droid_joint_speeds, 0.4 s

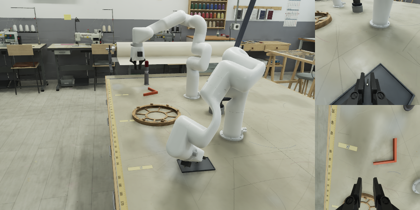R joints 27 -12 -39 126 -8 63 68, 469 -431 231, 0 0 -100, -97 -25 0, 24. L joints -62 44 24 99 -5 94 -164, 347 542 36, -54 -62 -57, -75 66 0, 12. Camera 728 1462 645, -20 -91 -35, -98 21 2

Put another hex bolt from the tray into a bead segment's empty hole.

[0.00, 0.00, 0.00, 0.00, 0.00, 0.00, 0.00, 0.73, -0.01, 0.01, -0.01, 0.00, -0.01, -0.01, -0.01, 0.86]
